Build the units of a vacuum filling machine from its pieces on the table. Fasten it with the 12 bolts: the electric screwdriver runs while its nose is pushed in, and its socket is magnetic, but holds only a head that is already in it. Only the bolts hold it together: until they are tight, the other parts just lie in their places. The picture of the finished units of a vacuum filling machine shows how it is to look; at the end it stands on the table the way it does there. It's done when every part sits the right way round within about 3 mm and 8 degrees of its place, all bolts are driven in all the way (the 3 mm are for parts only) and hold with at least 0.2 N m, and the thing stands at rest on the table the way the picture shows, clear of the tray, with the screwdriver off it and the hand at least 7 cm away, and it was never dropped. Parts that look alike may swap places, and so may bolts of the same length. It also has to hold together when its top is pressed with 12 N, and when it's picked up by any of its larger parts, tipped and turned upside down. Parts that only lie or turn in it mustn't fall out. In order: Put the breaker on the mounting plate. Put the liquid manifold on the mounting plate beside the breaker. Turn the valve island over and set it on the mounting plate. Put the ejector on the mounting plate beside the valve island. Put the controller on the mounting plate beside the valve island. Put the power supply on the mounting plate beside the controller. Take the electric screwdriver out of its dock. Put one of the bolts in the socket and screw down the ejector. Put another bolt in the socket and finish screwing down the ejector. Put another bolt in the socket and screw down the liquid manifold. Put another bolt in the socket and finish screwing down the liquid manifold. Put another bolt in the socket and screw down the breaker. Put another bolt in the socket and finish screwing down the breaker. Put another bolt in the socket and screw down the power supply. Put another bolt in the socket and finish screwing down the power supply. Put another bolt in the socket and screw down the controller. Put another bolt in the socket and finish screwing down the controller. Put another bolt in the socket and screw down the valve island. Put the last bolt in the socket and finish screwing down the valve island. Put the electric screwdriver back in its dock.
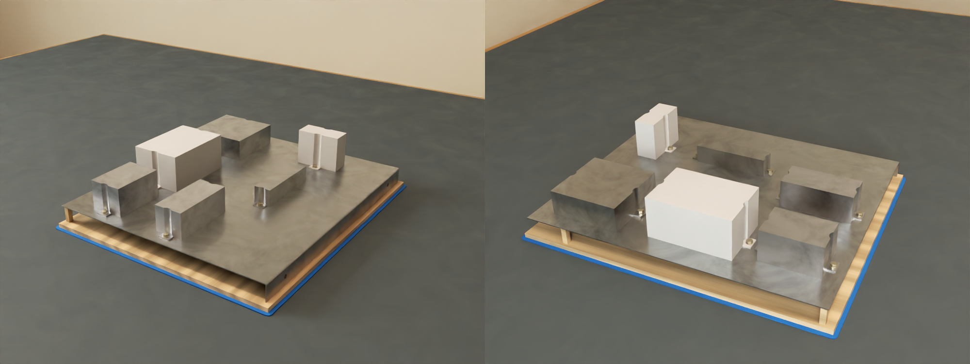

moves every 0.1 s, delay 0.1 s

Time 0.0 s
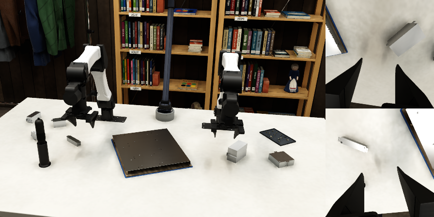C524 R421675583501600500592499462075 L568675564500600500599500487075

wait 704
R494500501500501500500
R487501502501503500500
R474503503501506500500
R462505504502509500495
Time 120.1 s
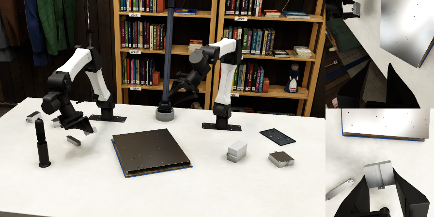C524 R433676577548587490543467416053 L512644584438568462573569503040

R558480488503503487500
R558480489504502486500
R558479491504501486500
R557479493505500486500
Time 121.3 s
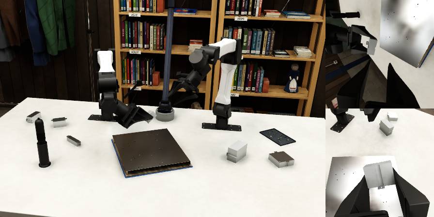C524 R496655574582556510530471409053 L512644584438568462573569503040

R533486508507497492500
R521490505504497495500
R512494503502498497500
R506496502
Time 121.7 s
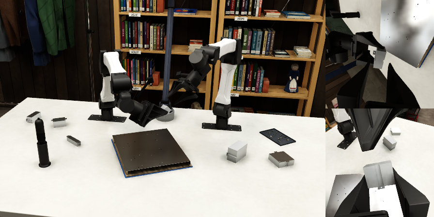C524 R507651577586549517532476408053 L512644584438568462573569503040

hold
hold
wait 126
L499501499
L497503498
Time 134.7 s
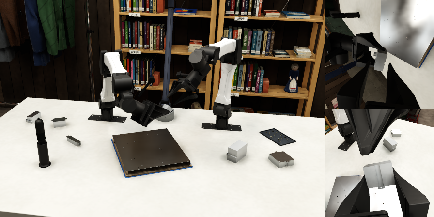C524 R508651577586548517532476408053 L512644584438568462573569504040

L496506497499499501500
L494508496
L493510495498500501500
L492510494498500501500
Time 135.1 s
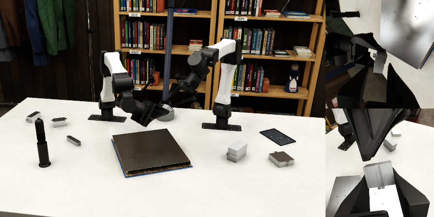C524 R508651577586548517532476408053 L510647582437567461572569503040

L492511494
L492510494
L492510494
L492509494
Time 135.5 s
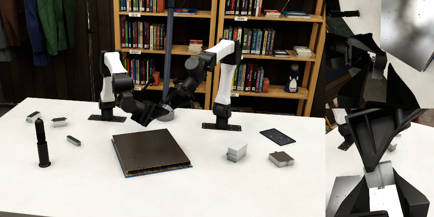C524 R508651577586548517532476408053 L507651580437566460572570502040

L492508495
L493506496
L495504497
hold
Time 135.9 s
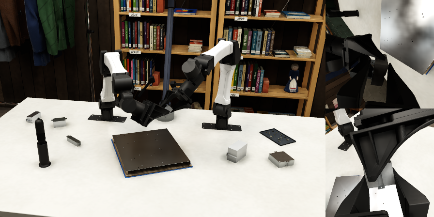C524 R508651577586548517532476408053 L505653579437566460572570502040

L499501499
L499501499500500501460
hold
hold
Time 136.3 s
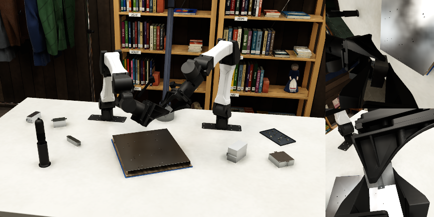C524 R508651577586548517532476408053 L505654578436566460571570502024

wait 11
R501498500 L500499499
R501499500500500500517 L500498499
R500499500 L499498500499500501500
L498497500
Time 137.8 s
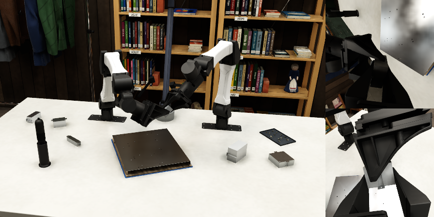C524 R508651577586549517532476408070 L505654578437566460571570502023

hold
R500500500
hold
L499498499
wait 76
R497498499
R493495498
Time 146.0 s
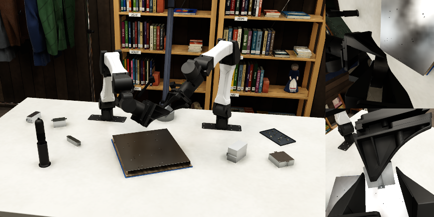C524 R507651577586549517532476408070 L505654578437566460571570502023

R487492498 L498501500499501499500
R480490496500501500496 L497504503499504497500
R470495492500504501500 L495509507498508493500
R461502487500508503494 L491513510498511490500
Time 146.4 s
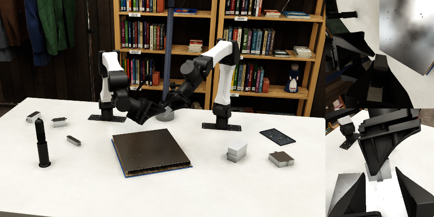C524 R500648575586549516530476408066 L504656580438568462574567498023

R453509484501511505500 L489516513498513488500
R450511483501512506495 L489518514498515487500
R447514485501513506500 L490518514498516487500
R446516488501514506496 L491518514498517487500
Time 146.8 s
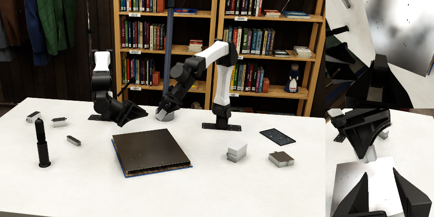C524 R482652568584555503518479404057 L500662585444578472583553482023

R446517493502514506500 L492517515497517487500
R447517497503514507495 L493517515497517487500
R448516500503514507500 L494516515498516488500
R447517502503514506496 L494515515498517488500
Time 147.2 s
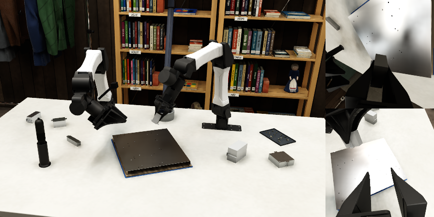C524 R463658566578562490501483401048 L498669591453586481585538463023

R447517504503514506500 L495514515498517488500
R446518507504515506492 L496514515498517488500
R448518511504515506500 L497513515499518489500
R450518515504514506500 L498513515499518489500
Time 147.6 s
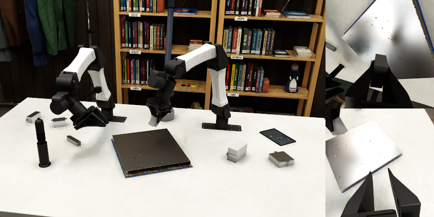C524 R443665568570568479483487402036 L496674596464592489579524444023

R451519519505514505500 L498512514499518489500
R451520524505515505500 L498512514498518489500
R452520528506515505500 L498511514499518489500
R453519530506515505500 L499510514499518489500
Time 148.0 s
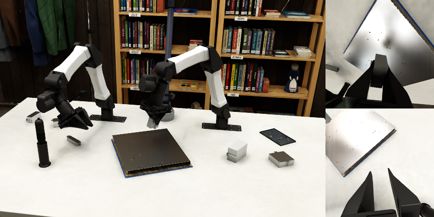C524 R424672576560574471465491407036 L496679602476597495566513426023

R457519532506515505500 L500510514499518489500
R460520535506515504500 L501510514499518490500
R463521537507515504500 L501509514500518490500
R466522539507516503500 L501508514500519490500
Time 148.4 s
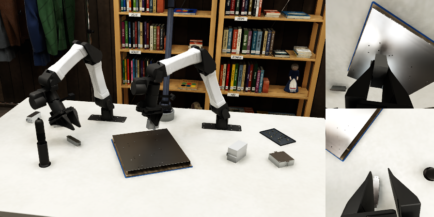C524 R408680589549580466447497415036 L496682607488599498548504413023

R472523538507515503500 L502510513500518490500
R478525535507513502500 L502514511500517490500
R488524523505509502500 L501516508500512493500
R497522510502504501500 L499516504500507497500
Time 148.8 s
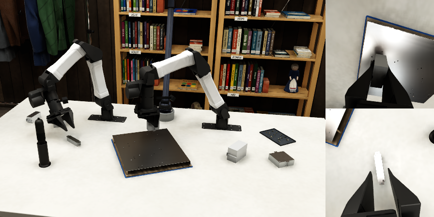C524 R400689601541584465434502425036 L496687611500600500529500404023

R502516501 L499512502
R502510499 L499508500
R501505499
hold
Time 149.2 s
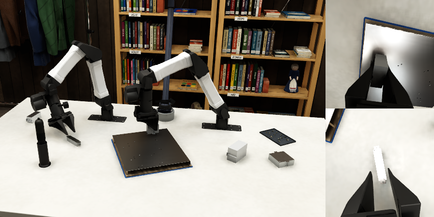C524 R400693601540585465433501426036 L496690612500600500527500404023

R500501500
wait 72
L500501500
L500502500501500501500
L499502500502500502500
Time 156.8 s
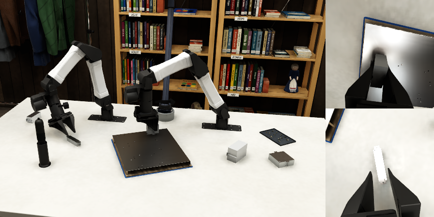C524 R400693601540585465433502426036 L496691612500600500527500404023

L499502500
L499502500
L500502500
hold
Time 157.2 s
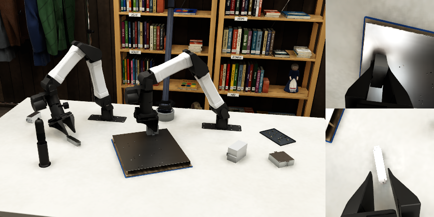C524 R400693601540585465433502426036 L496692612499600502527502404023

L500501500500498500500
L500501500500496500500
L500501501500498500500
L499501501500501500500
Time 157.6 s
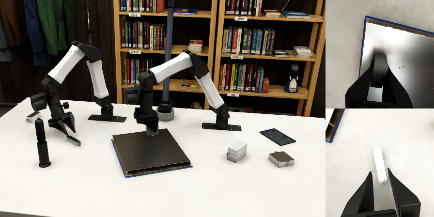C524 R400693601540585465433502426036 L495692612499600502530502405023

L499501500500503500500
L500501500500505500500
L500501500500505500500
L500502499500504500500
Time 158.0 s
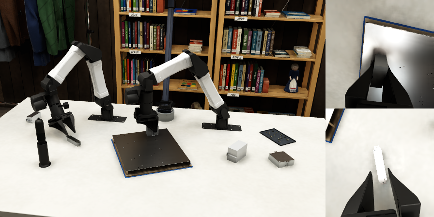C524 R400693601540585465433502426036 L495692612499600502525502403023

L500501499500500500500
L500501499500497500500
L500501499500495500500
hold
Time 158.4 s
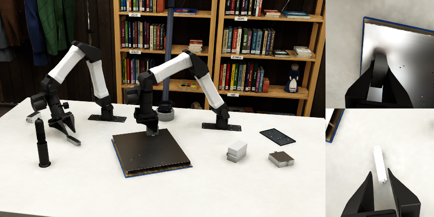C524 R400693601540585465433502426036 L496692612499600502527502404023

L499501501500499500500
L499501502500502500500
hold
hold
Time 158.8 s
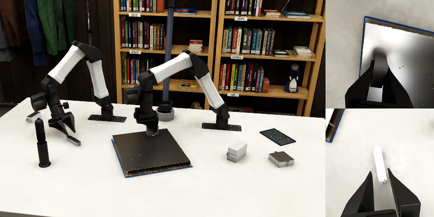C524 R400693601540585465433502426036 L495692612499600502527502404023

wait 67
L500500498500501500500
L501500497499501500500
L500500497
L500501497
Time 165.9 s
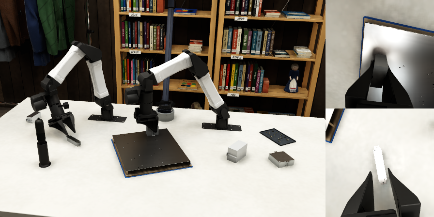C524 R400693601541585465433502426036 L496692611499600501526501404023

L500500498500500500500
L500500498500498500500
L500500499500497500500
hold
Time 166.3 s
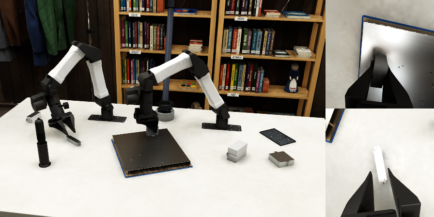C524 R400693601541585465433502426036 L496692611499600501528502404023

L500501500500501499500
L499501500500503500500
L499502500
L499503500
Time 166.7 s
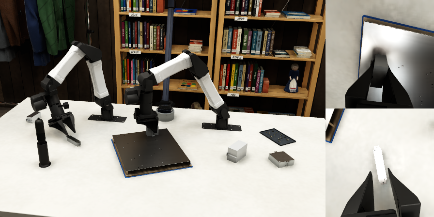C524 R400693601541585465433502426036 L495692611499600502527502404023

hold
L499502500499499500500
L499501500
L499500500
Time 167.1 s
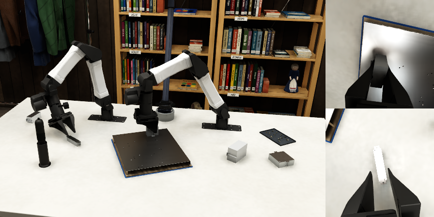C524 R400693601541585465433502426036 L495693612499600501527501404023

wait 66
L500499500
L501497500
L501495500
L501494501
L501494501
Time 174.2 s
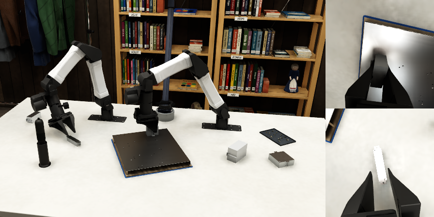C524 R400693601541585465433502426036 L495692612495600504532505405023

L501494501
L500494501501500500500
L500495501
hold
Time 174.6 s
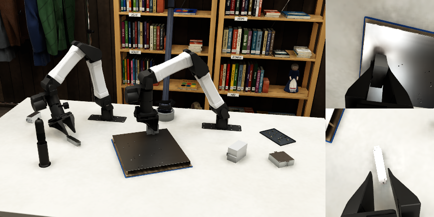C524 R400693601541585465433502426036 L496690612499600502527502404023

hold
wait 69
L501501499
L501503498
L501504499
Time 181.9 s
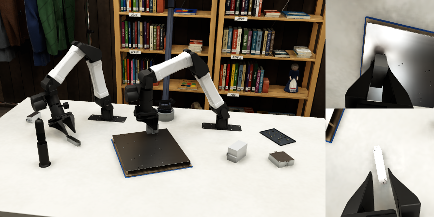C524 R400693601541585465433502426036 L496690612499600502527502404023

L501505498499500499500
L501504498
L500503497
L500502499
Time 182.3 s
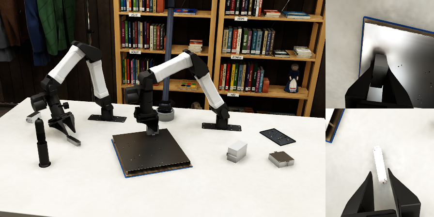C524 R400693601541585465433502426036 L496691611499600501528501404023

L500503500
hold
L500502499
L500502499500498500500
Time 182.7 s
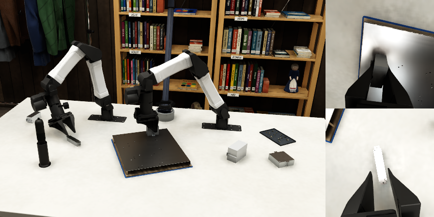C524 R400693601541585465433502426036 L496692611499600501528501404023

L500502500500497500500
L499502500
L499502500500500500500
L499502500500503500500
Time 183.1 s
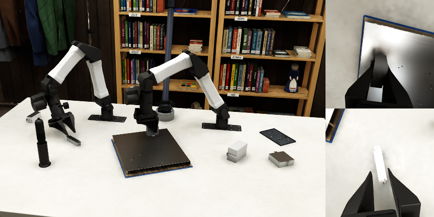C524 R400693601541585465433502426036 L495692611499600501529501404023

L499502500500505500500
L499502499500505500500
hold
L499502498500500500500
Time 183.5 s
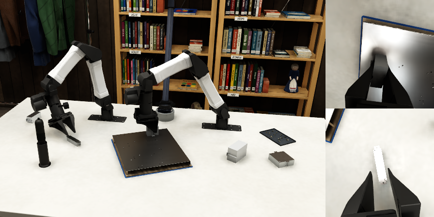C524 R400693601541585465433502426036 L495692611499600501525501403023

L499502498500497500500
L499502499499496501500
L499501499499496501500
L500501500500499500500
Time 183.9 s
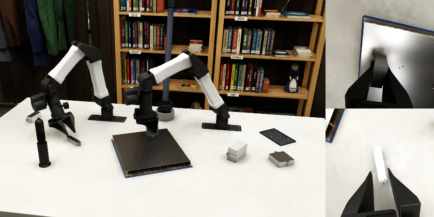C524 R400693601541585465433502426036 L495693611499600501528501404023

L500501500500501500500
L500501500499502500500
hold
L500501499
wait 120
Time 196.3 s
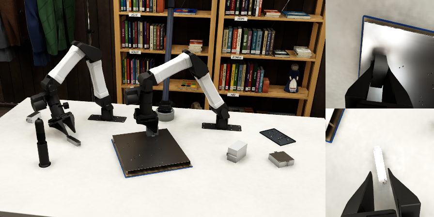C524 R400693601541585465433502426036 L495693611499600501527501404023

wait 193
L500501499500500500515
L501500499500500500510
hold
L500500500
hold
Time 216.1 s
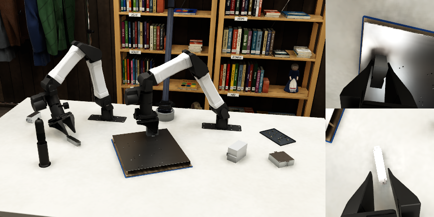C524 R400693601541585465433502426036 L496693611499600501527501404033

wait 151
R500501499
R501502499501500499500
R502504498
R503508495501500498500
R504510494501500498500
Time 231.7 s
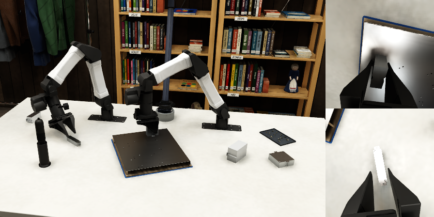C524 R401695600542584466433503426036 L496693611499600501527501404033

R505512494502500498500
R505512494
R505511495
R505510496
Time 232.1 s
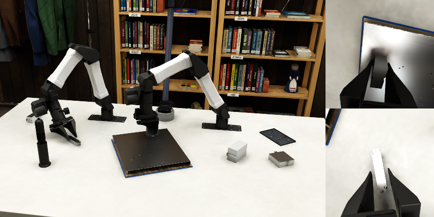C524 R403699598543584468433506426036 L496693611499600501527501404033

R503507497
R502505498
hold
hold
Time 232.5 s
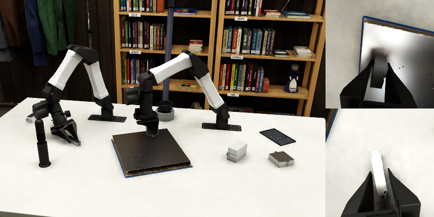C524 R404701597543584468433506426036 L496693611499600501527501404033

hold
R500500499500500500464
hold
hold
